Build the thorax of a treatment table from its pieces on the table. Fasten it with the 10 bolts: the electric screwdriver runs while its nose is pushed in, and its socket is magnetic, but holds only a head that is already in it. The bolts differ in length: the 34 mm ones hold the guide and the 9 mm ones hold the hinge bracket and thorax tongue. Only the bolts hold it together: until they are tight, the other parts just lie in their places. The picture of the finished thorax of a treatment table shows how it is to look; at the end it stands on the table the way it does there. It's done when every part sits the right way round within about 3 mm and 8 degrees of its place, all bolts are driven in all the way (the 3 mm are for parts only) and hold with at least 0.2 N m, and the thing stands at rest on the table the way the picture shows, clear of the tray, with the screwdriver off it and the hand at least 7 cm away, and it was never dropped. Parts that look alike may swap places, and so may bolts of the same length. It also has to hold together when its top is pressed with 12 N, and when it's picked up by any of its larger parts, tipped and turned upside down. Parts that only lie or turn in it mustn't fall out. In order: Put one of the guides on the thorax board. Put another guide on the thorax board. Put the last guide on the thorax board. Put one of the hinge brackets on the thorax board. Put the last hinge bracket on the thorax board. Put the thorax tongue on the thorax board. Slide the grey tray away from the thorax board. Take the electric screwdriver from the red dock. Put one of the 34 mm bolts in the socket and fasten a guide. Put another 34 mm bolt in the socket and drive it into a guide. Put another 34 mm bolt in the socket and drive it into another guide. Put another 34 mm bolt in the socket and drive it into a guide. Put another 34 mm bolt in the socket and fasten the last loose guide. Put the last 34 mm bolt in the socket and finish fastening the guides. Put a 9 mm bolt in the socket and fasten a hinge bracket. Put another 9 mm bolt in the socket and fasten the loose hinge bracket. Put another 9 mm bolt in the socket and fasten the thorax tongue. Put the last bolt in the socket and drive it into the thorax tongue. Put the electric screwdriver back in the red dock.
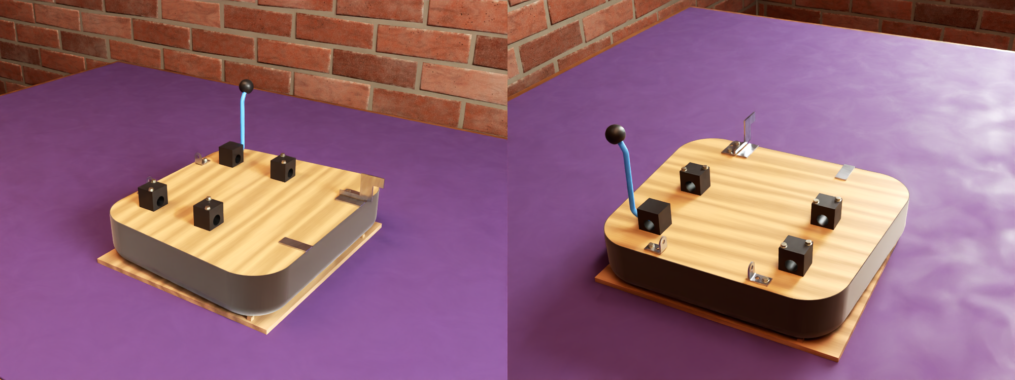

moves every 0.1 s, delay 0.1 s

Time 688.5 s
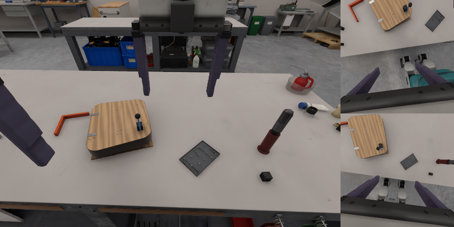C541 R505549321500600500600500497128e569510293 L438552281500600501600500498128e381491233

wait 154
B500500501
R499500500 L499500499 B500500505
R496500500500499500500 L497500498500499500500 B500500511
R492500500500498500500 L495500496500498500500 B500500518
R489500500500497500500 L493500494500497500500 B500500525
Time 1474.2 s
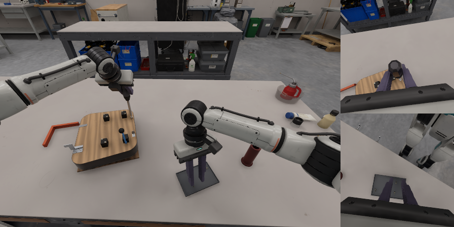C541 R524636311510596474407499463029e582569291 L450600400502579561600499498031e408547296

R500503500 L500503499
R500506499 L500503500
R500508499 L500502501
R500510500 L501501501
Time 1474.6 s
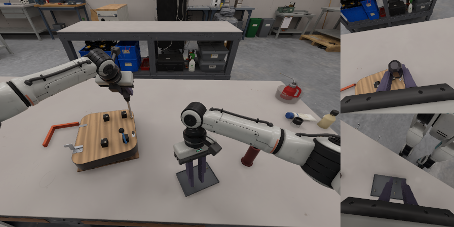C541 R524638311510596474407499463029e582570290 L450602400502579561600499498031e408548296

R500511500 L501501501
R501510500e500501500 L500502500
R501509500 L499503499
R500506500 L499504499
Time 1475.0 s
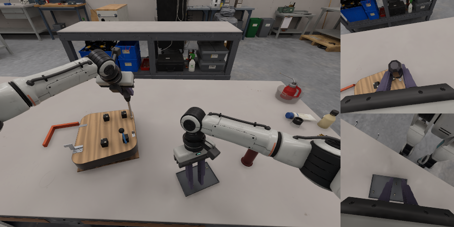C541 R524642311510596474407499463029e582571290 L450602401502579561600499498031e408548296

R500503500 L500505500
L500507500499500501500
L500508499
L499507499
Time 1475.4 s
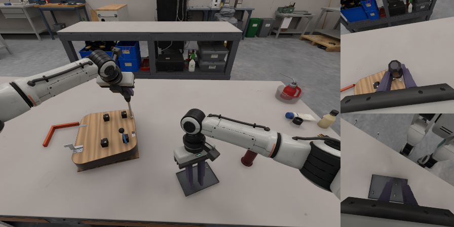C541 R524643311510596474407499463029e582572290 L451602401502579561600500498031e409549296

L498506499
hold
hold
L499507500
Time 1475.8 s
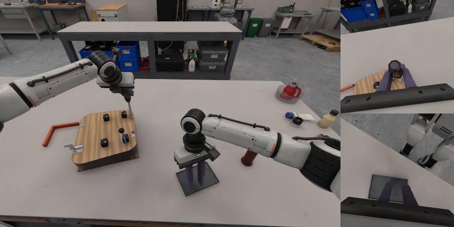C541 R524643311510596474407499463029e582572290 L451602401502579561600499498031e408549296

L500506500
hold
L499506499
hold
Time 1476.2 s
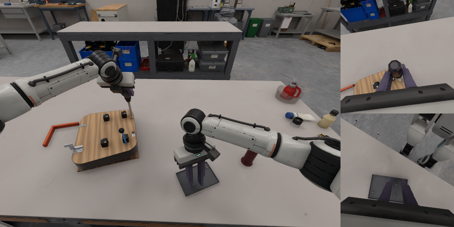C541 R524643311510596474407499463029e582572290 L451602401502579561600499498031e409549296

L498506498
hold
hold
hold
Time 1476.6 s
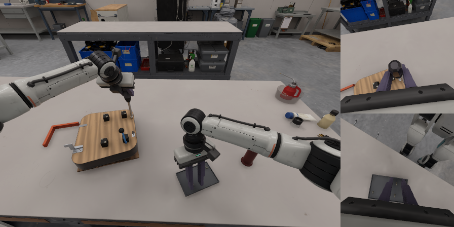C541 R524643311510596474407499463029e582572290 L451602401502579562600499498031e408549296

hold
hold
hold
L498504500
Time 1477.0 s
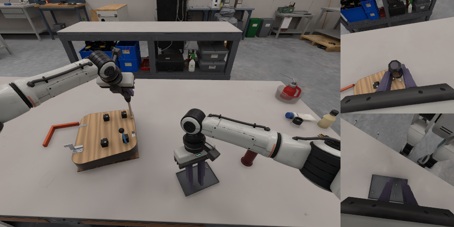C541 R524643311510596474407499463029e582572290 L451602401502579561600499498031e408549296

L498501500
L498498499
L498497500
L499495500
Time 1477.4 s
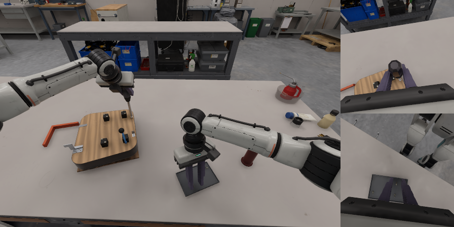C541 R524643311510596474407499463029e582572290 L450602400502579561600499498031e409548296

R500500500 L501493500
L501493500
L500495500
hold
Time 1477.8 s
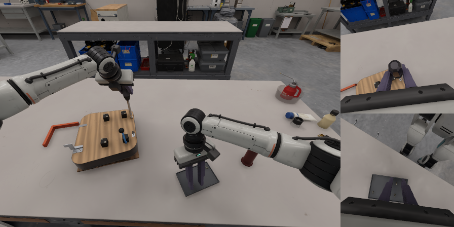C541 R524643311510596474407499463029e582572290 L450600400502580561600500498031e409547296

hold
hold
hold
hold
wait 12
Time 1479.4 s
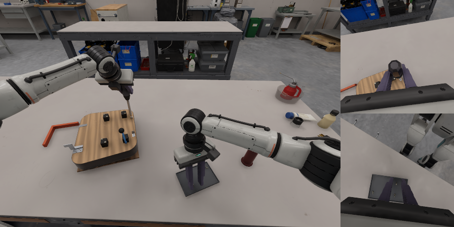C541 R524643311510596474407499463029e582572290 L450600400502579561600500498031e409547296

hold
hold
hold
hold
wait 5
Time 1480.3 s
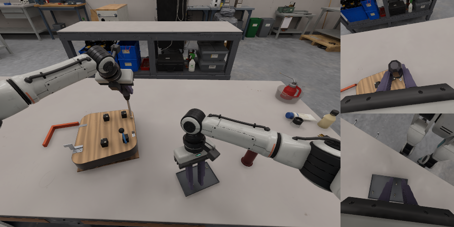C541 R524643311510596474407499463029e582572290 L450600400502579561600500498031e409547296

hold
hold
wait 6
L500502499
L500504498
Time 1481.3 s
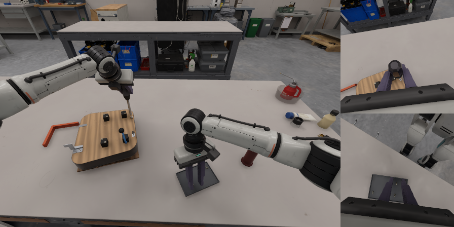C541 R524643311510596474407499463029e582572290 L450600400502579561600500498031e409547296

L500504499
L500502500
L500501500
L500501500
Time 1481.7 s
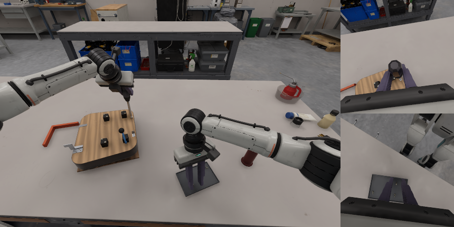C541 R524643311510596474407499463029e582572290 L450602400502579561600500498031e409548296

L500502501
L500502500
L500502499
L500502499
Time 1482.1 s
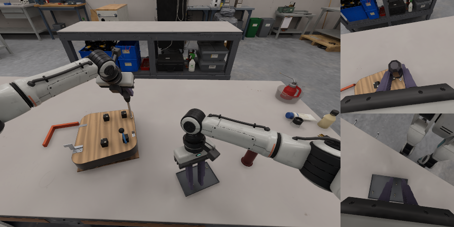C541 R524643311510596474407499463029e582572290 L450603400502579561600500498031e409549296

L500502499
L499503499
hold
L498504500
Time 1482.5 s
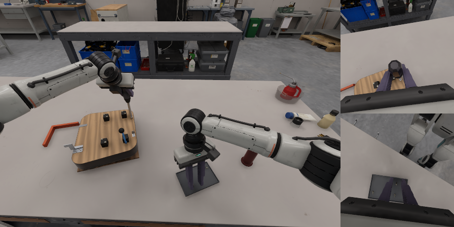C541 R524643311510596474407499463029e582572290 L450603401502579561600499498031e408549296

hold
L499503500
L500503500
L501503501
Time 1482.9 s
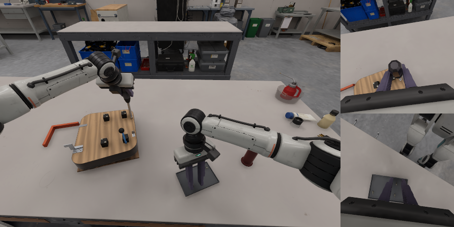C541 R524643311510596474407499463029e582572290 L450603401502579561600499498031e409549296

L501503500
L500503500
L499504499
hold
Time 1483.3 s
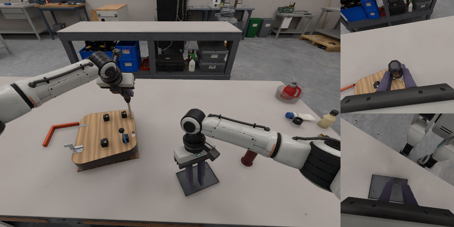C541 R524643311510596474407499463029e582572290 L450603401502579561600500498031e409549296

L499504500
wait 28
R500501500500500500480
L500505500
R500503500501500500500 L500506500
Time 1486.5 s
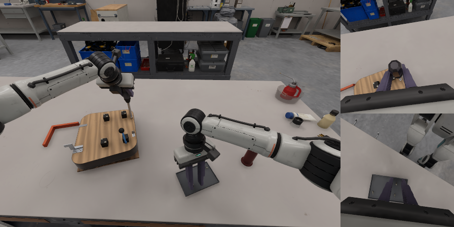C541 R524643311510596474407499463029e582572290 L450603401502579561600499498031e409549296

R500506501502500501500
R500508501503500501500
R500508501504500501500 L499505500
R500507500503500501500
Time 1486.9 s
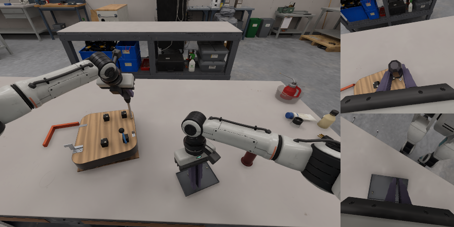C541 R524646312509597478407500463009e583573289 L450604401502579561600500498031e409549296

R500507500502501501500
R500507500
R500506500
R500505501
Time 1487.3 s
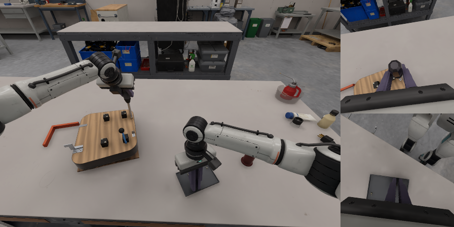C541 R524649311507598480407500464009e584574288 L450604401502579561600500498031e409550296

R500504501
R500503500
L500505501
L500506500
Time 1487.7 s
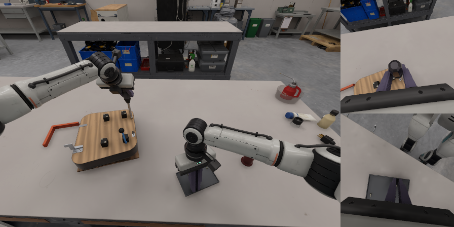C541 R524650311507598480407500464009e584575288 L450604401502579561600499498031e409550296

L500506500
hold
R500501501500500500491
hold
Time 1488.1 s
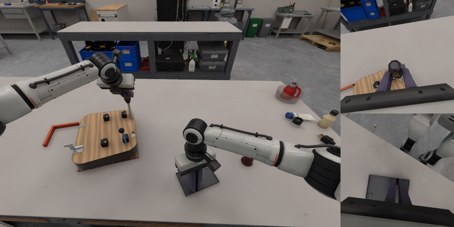C541 R524650311507598480407500464009e584575288 L450604401502579561600500498031e409550296

hold
hold
hold
hold
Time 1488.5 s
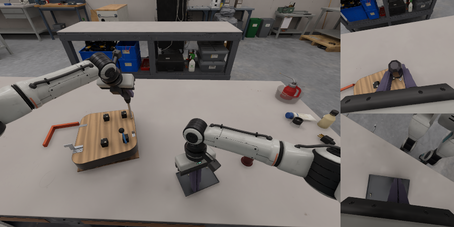C541 R524650312507598480407500464001e584575288 L450604401502579561600500498031e409550296

hold
hold
hold
hold
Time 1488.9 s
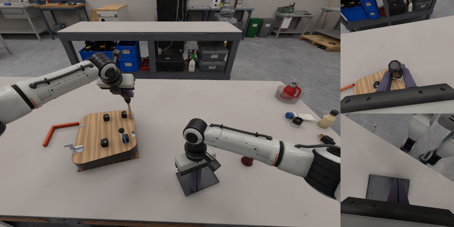C541 R524650312507598480407500464002e584575288 L450604401502579561600500498031e409550296

hold
hold
hold
hold
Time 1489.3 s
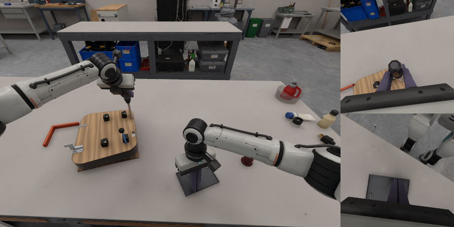C541 R524650312507598480407500464002e584575288 L450604401502579561600500498031e409550296

hold
hold
hold
hold
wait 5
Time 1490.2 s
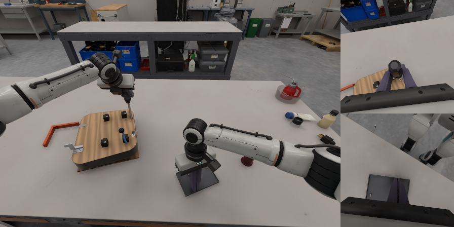C541 R524650312507598480407500464002e584575288 L450604401502579561600500498031e409550296

hold
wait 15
R500500500
R500499500 L499505500
R500496500
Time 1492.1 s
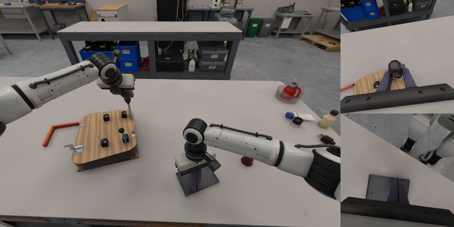C541 R524650311507598480407500464002e584575288 L450604401502579561600500498031e409550296

R500490501
R500484502501500500500
R501480503502500500500 L500505499
R503481507503502499500
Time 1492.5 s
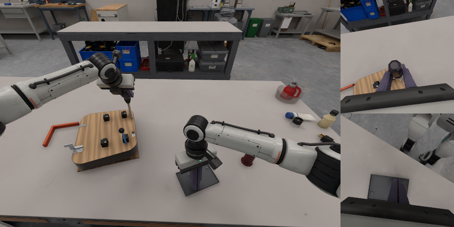C541 R524645312507598481407500464002e586572288 L450604401502579561600500498031e409550296

R506486516507505497500 L500505500
R509493524511506496500
R511498529514507496500
R513501532515508496500 L500505500
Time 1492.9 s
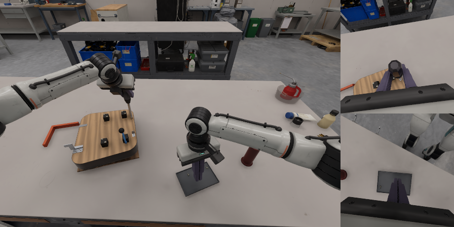C541 R527639320511599494404508472002e587569289 L450604401502579561600500498031e409550296

R514501532516508497500
R515500531517508498500
R514499531518507498500
R512499531517506498500 L500506500
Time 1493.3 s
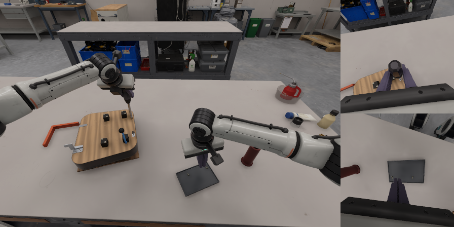C541 R533639334515597517402518487002e591568288 L450604401502579561600500498031e409550296

R511498531517506499500
R510497531518506500500
R509496530518505500500
R509496530518503501500 L500506500
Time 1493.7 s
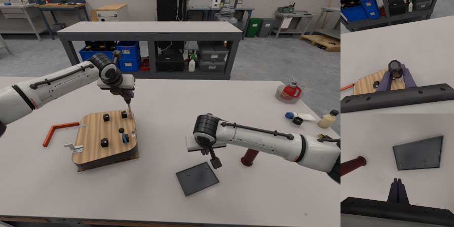C541 R538638348519589540402520502002e593569287 L450605401502579561600500498031e409550296

R508494529518502501500
R506492527518502502500
R504490527518501503500
R502488526518500503500
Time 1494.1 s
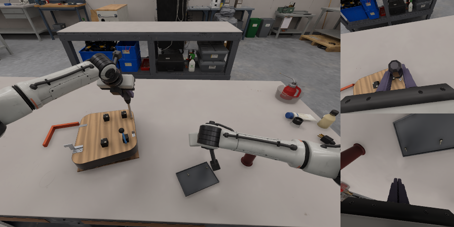C541 R541635360519576563402516510002e595571285 L450605401502579561600500498031e409550296

R500486524518499503500
R498484521518498503500
R496484518516497504500
R495486513513496504500
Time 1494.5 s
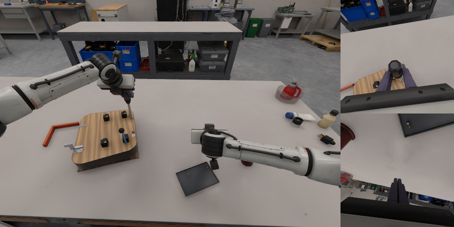C541 R541628370514557581401508512002e597573282 L450605401502579561600500498031e409550296

R497490508509497502500e504499498
R499495505505499501500
R500498503
hold
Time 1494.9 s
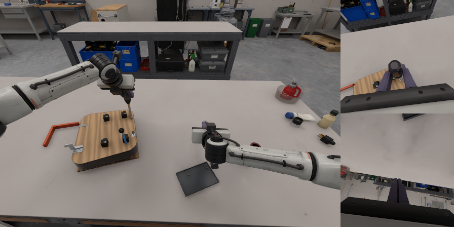C541 R540624373510547588400504509002e599573282 L450605401502579561600500498031e409550296

hold
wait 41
R499499501501499500500 L500503500
R499497502502499500500 L500499500e499496500
R497493504505497502500 L500497500
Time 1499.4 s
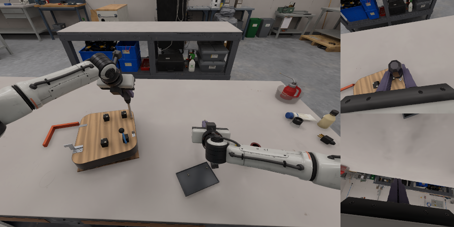C541 R540623374509546588400503508002e599573282 L450604401502579561600500498031e409549296

R493486506510495503500 L500496500
R490481506513493504500 L501491498
R485478503514491505500 L503484496500502500500
R482478499514490505500 L509480489499505500500
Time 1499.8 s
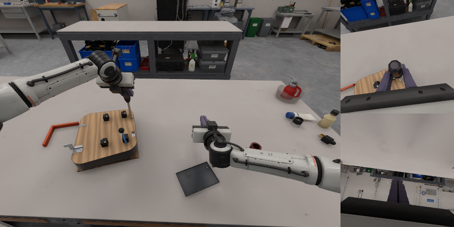C541 R535615376497530595400497498002e602574279 L451601400502579561600500496031e408547296

R480479496514489504500 L515481482498507500500
R479482493513487504500 L522480476498510500500
R478484490511486504500 L528481469497513501500
R477487486509485503500 L531483466497514501500e493490497
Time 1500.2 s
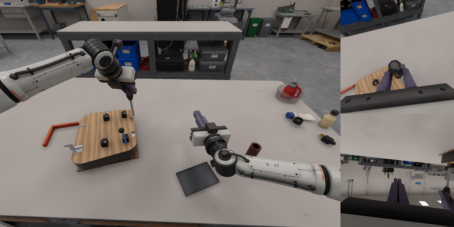C541 R526607373478511597403493478002e605576275 L460592389511581557598500482031e404544294

R476489483509485502500 L532483467498514501500
R475491479508484502500e507499493 L531483466498515500500
R474494476506483502500 L530481465498515500500
R474499473505483500500 L529482465499515500500
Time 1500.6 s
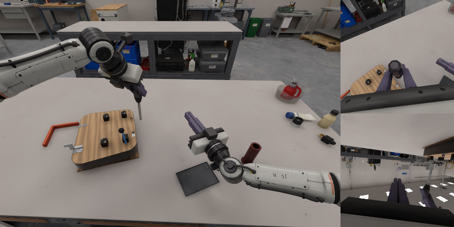C541 R515604364455499589411493455002e608576272 L474585374522583552592500460031e401541293

R475503470504482499500 L530483466499515499500
R477506467503482499500 L532483466499515499500
R479511465502482498500 L533481465500515499500
R482514465501483497500e506494499 L533482464501515498500
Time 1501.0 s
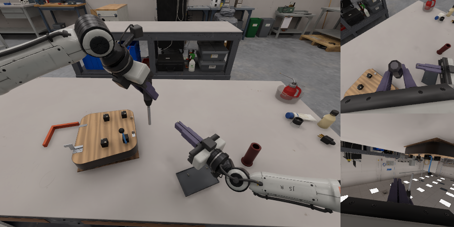C541 R505607349432497574426498432002e611577269 L488577359534583545580499440031e401539293

R485515466500485496500 L531482465502515498500
R488511474500488497500 L528484467502514498500e503493501
R493507484500493498500 L527486471502512498500
R497503492500497499500 L521494478501510499500
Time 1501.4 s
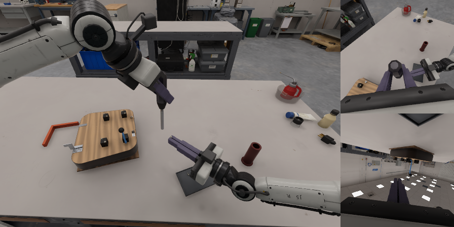C541 R500611337420500561439501420002e613574269 L501570344545580539566499425031e403535293

R499500498500499500500 L514502486501507499500
L507507493
L503506497500501499500
R500500500
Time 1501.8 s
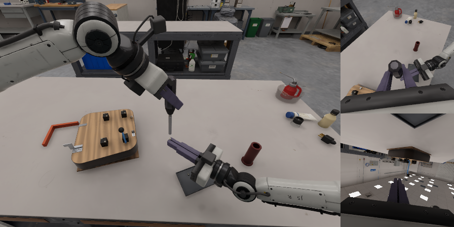C541 R499611337420500560440501420002e613574269 L505572340548579537561499421031e403537294

L499500500
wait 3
R500500500500500500509
hold
hold
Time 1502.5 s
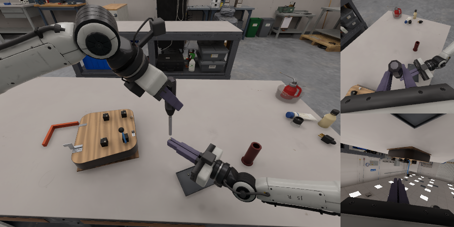C541 R499611337420500560440501420002e613574269 L505572340549579537561499421031e403537294

hold
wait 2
R500500500500500500509
hold
hold
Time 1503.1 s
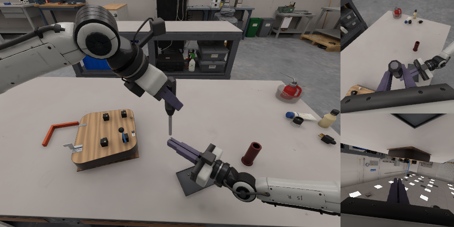C541 R499611337420500560440501420002e613574269 L505572340549579537561499421031e403537294

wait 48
L500501499
L501506499
L501511498
L500511498
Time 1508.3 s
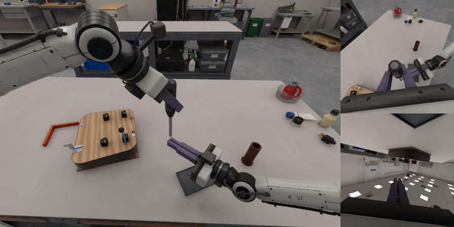C541 R499611337420500560440501420002e613574269 L505575340549579537561499421031e403539294

R500499500 L499508499500502500500
L500505498500509500500
L500503497500516500500
L500503497500518500500
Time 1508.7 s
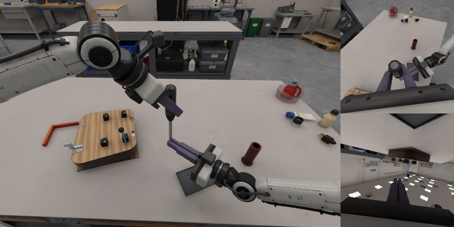C541 R499611337420501560440501420003e613574269 L505577339553579530550499413031e401541293

L500503498500518500500
L501501498500518501500e502502501
L500501498500515501500
L499500499500508500500
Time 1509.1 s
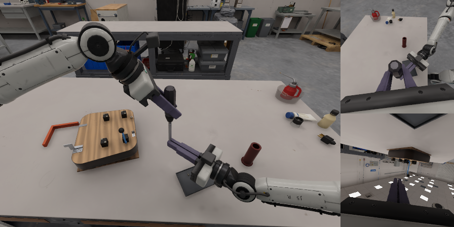C541 R499612337420500560440500420002e612574269 L506579338559580515526499403031e402544293

L499500500500502500500
L499499499
hold
L500500499
